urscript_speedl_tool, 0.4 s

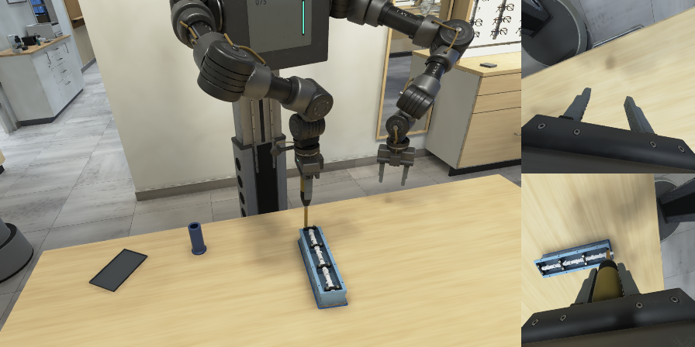R 97 550 820, -1 100 0, -11 0 99, 34. L 408 628 977, 0 100 0, 92 0 -39, 60. Base. Camera 744, -3 51 86, 100 7 0

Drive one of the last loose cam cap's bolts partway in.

speedl(in_tool([0.000, 0.000, 0.005, 0.00, 0.00, 0.00]), a=5) # right
rq_move(198) # right
speedl(in_tool([0.000, 0.000, 0.000, 0.00, 0.00, 0.00]), a=5) # left
rq_move(115) # left
set_base([0.000, 0.000, 0.000])
